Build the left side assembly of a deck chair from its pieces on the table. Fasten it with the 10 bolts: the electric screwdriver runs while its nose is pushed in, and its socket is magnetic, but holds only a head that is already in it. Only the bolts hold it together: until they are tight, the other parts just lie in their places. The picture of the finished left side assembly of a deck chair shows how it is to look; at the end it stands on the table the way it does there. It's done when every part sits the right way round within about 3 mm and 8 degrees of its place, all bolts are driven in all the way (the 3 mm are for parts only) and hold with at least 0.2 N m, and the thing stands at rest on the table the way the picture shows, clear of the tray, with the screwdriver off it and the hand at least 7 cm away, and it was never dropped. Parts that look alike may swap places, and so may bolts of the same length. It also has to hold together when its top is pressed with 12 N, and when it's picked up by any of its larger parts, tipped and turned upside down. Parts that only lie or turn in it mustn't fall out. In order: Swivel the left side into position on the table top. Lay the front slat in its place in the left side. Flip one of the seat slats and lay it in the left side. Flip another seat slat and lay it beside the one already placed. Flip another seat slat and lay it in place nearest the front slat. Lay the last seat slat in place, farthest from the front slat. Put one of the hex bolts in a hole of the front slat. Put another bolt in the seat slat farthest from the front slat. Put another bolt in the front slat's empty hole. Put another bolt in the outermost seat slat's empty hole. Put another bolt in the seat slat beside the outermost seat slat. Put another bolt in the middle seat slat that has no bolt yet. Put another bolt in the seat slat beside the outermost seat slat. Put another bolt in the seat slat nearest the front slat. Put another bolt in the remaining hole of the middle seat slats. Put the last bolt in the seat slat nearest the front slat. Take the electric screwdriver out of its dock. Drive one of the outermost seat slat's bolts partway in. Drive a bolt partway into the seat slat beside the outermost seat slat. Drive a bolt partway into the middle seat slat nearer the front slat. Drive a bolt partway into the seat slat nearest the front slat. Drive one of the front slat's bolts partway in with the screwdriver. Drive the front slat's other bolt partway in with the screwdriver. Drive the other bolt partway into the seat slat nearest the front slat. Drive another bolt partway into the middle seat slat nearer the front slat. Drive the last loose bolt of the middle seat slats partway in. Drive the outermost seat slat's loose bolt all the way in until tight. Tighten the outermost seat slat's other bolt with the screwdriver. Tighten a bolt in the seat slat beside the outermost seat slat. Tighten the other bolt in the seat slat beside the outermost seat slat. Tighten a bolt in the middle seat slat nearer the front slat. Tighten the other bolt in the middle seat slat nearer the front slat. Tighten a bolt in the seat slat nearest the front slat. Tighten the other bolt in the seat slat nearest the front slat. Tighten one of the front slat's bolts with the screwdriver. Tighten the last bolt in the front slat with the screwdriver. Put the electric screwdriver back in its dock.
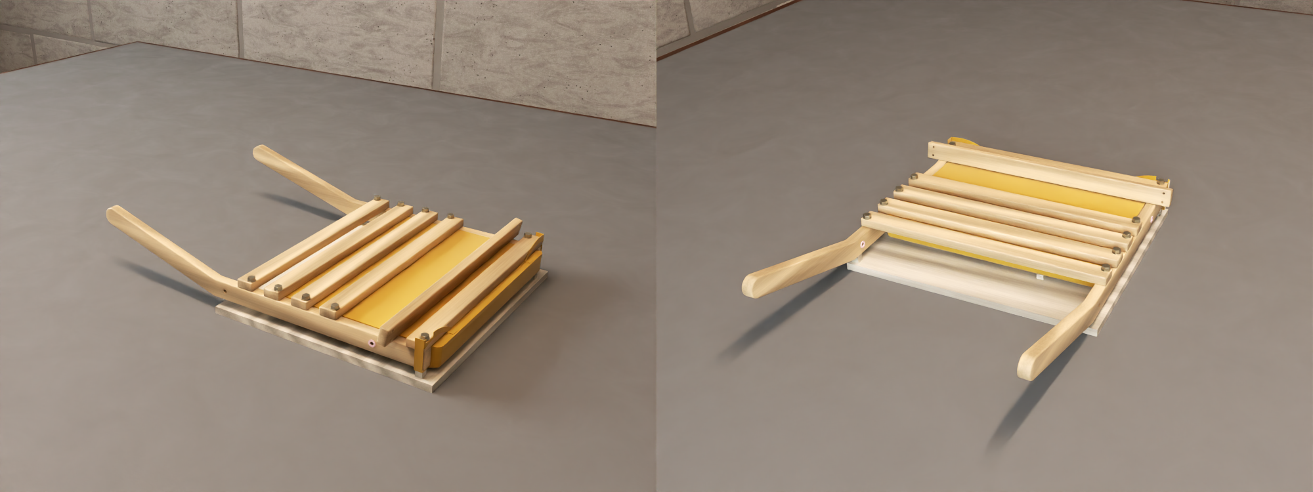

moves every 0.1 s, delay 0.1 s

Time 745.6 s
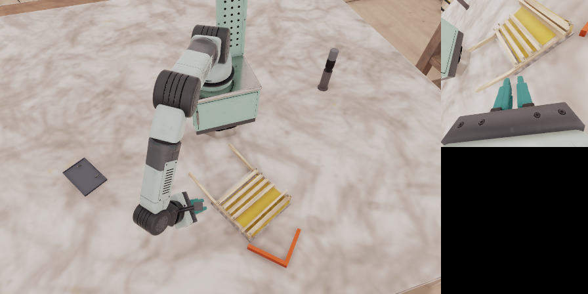C552 R484734371550569552535539415015e474633391

R470501510508511512500
R470502511507511512500
R471502512507512513500
R472502512507512513500
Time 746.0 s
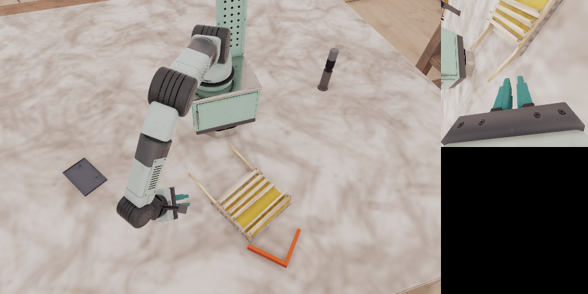C552 R470734376547572552512553416015e471632392

R472501512507511512500
R472501513507512512500
R472501513506512512503
R473501512506512512500
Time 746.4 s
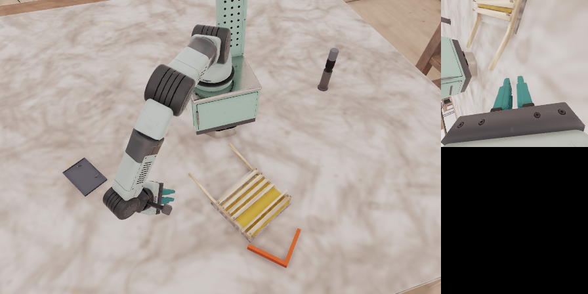C552 R458735382542575552485562423015e469631393

R473501512506512512496
R472502512506512512500
R472502512506512512500
R472502512506513512500
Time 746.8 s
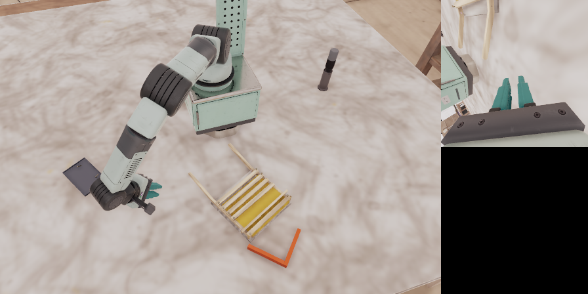C552 R444736388537578551457563435014e466632393

R473501512505513512500
R471501512505513512500
R471501512505513512500
R473501512505513512500
